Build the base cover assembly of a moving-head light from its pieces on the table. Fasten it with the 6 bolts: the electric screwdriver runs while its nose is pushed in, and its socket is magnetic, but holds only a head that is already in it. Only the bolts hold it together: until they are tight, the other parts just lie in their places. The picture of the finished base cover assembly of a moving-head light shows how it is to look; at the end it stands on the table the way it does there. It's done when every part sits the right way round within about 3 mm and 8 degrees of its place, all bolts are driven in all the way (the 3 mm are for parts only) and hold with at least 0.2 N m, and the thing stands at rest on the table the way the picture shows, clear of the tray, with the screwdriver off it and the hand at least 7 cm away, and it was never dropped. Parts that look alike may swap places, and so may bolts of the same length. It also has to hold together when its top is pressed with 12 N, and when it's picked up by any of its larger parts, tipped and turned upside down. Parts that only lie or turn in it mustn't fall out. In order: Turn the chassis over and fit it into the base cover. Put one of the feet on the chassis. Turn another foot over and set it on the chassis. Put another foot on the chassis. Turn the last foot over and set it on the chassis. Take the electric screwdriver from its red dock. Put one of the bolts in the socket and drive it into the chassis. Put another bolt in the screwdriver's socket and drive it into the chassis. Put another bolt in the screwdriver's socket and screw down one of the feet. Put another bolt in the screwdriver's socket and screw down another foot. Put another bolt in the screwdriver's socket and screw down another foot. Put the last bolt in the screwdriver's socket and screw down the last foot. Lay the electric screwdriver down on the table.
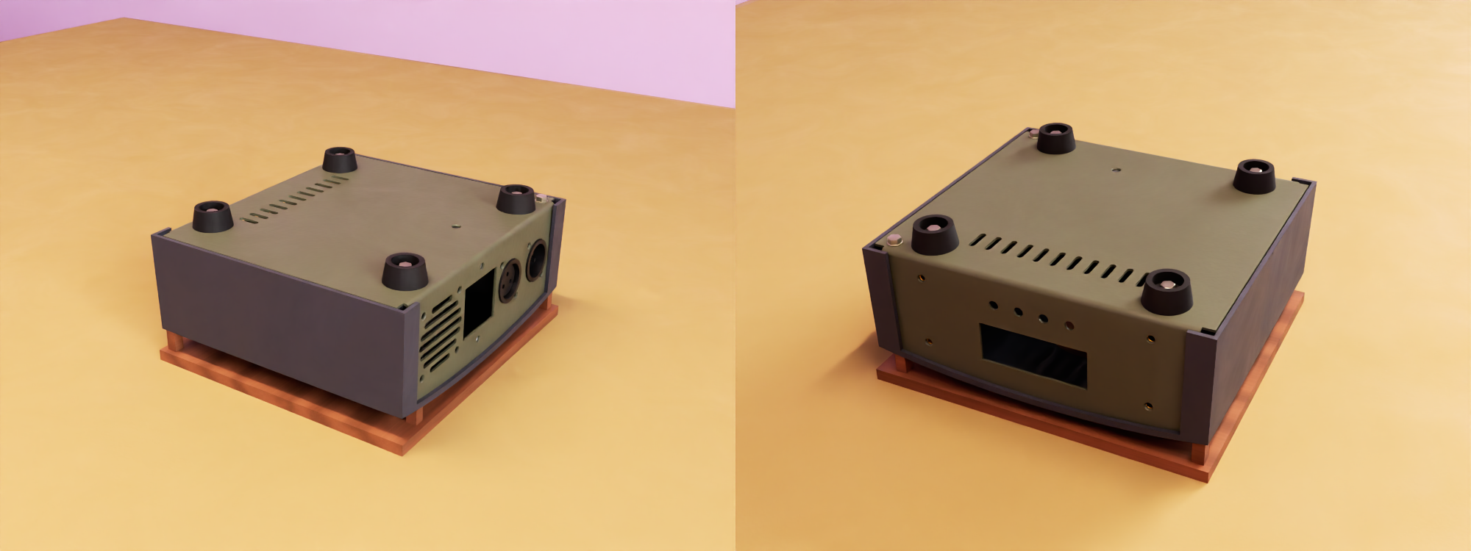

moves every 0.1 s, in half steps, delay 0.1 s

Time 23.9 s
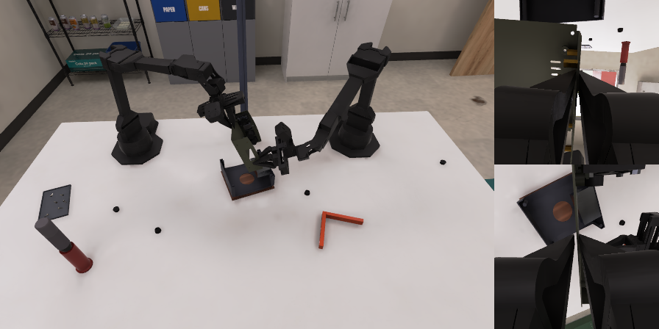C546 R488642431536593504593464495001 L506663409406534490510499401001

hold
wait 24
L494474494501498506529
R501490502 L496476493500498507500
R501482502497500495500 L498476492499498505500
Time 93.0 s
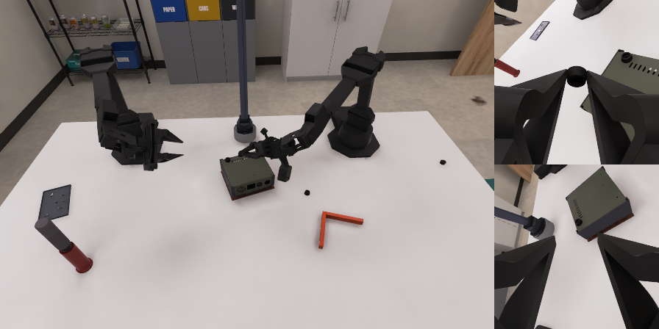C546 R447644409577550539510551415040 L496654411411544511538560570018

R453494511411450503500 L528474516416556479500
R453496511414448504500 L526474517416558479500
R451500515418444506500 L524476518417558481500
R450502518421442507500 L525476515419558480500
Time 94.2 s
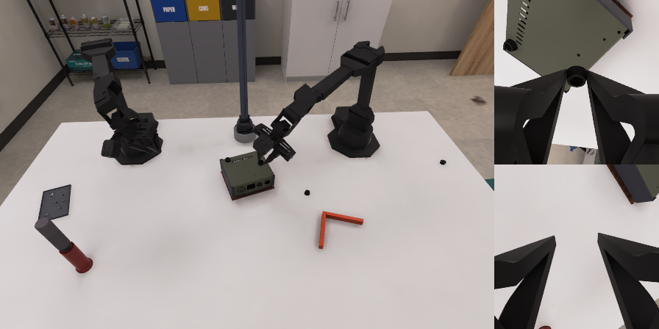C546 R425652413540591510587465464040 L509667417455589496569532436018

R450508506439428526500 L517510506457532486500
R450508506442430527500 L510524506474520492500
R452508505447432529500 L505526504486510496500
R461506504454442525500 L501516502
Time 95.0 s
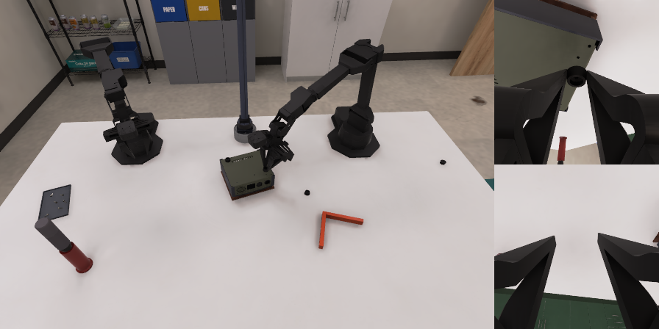C546 R412658414518597482591491539040 L513676419464592482556505417018

hold
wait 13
L498498501
L501506502
L502512503
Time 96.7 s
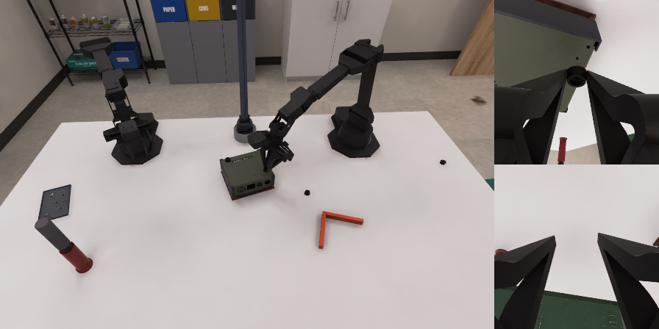C546 R412658414517597481591492542040 L513676419465592481556505417018

L504518502
L504520500
L504520500
L502516499
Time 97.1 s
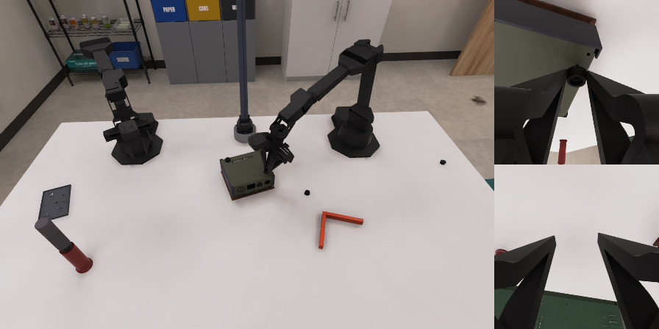C546 R412658415517597481591492542040 L514679419465592481555504417018

hold
hold
hold
hold
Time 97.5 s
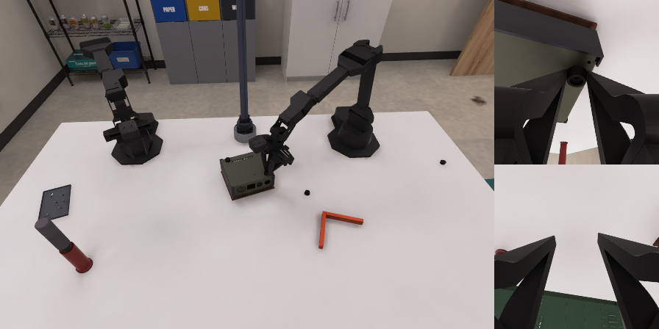C546 R412658415517597481591492542040 L514681419465592481555504417018

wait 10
L495494496
L492492493
L489488493
L485482490499500503500
L486482492
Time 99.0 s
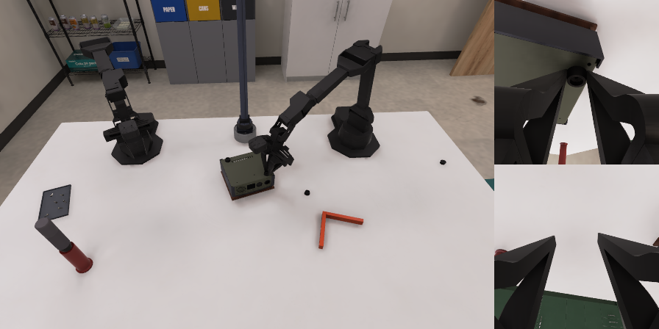C546 R412658415517597481591492542040 L514682419465592482555504417018

hold
hold
hold
hold
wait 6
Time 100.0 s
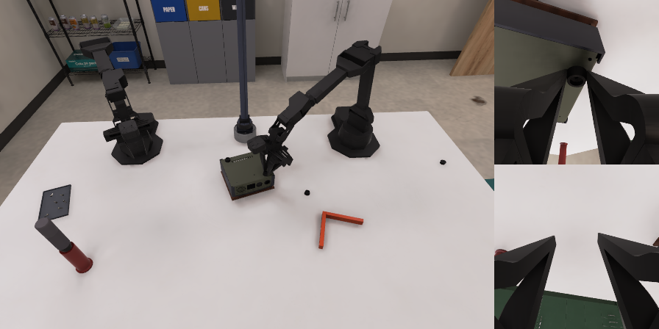C546 R412658415517597481591492542040 L513681418465592482555505417018

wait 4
L494490494
L495496496
L500500496
L501504495
hold
hold
hold
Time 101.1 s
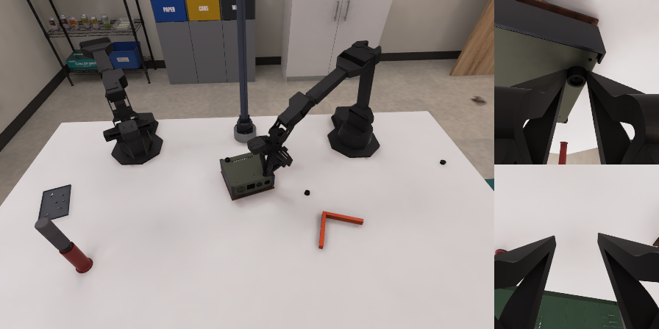C546 R412658415517597481591492542040 L513682418464592482555505417018

hold
hold
hold
hold
hold
hold
hold
hold
hold
hold
hold
hold
hold
hold
hold
L505502497
L506502499
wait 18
L509502499
L510502501
hold
L510504501
hold
R499488498
hold
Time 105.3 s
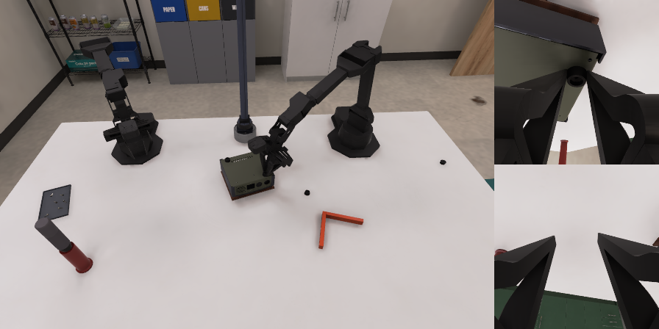C546 R412658415517597481590492542040 L513682418463591481555505417018

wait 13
L510504501501500497515
L510504501501500497513
hold
L506498499500500500500
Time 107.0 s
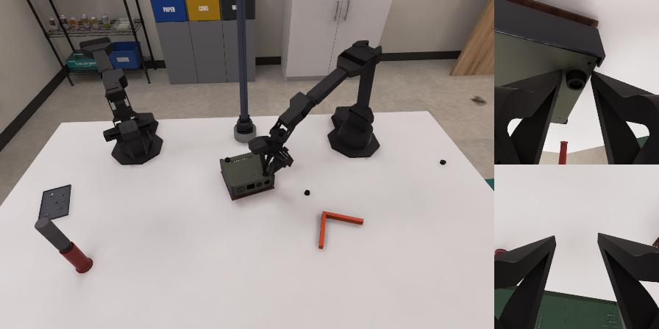C546 R412658415517597481590493542040 L514682418464591481555505417031

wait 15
L503486498498500501500
L498462497497500506500
L497440495495500507500
L503424494495498507500
L519418489497494506509
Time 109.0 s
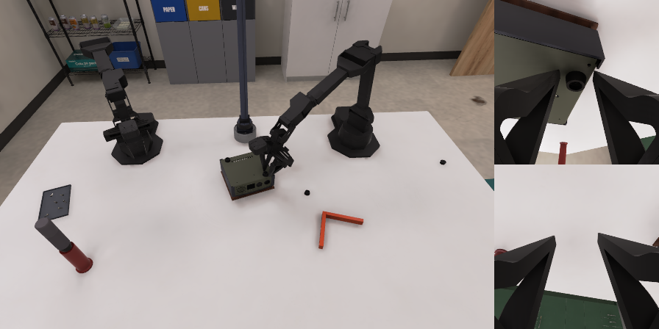C546 R412658415517597481590493542040 L514682419465592482555505417031

L554432485499488503500
L587458479503480498500
L618486475506474494500
L633510471508470490500
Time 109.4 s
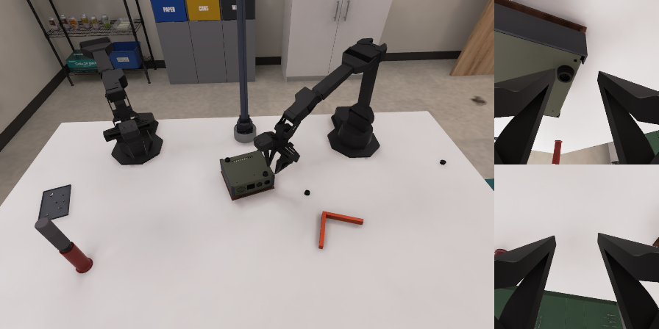C546 R412658415517597481590493542040 L520677417467593482559506419040

L638522466507468492500
L629536466507468492500
L613554471507472489500
L587560479506478490500
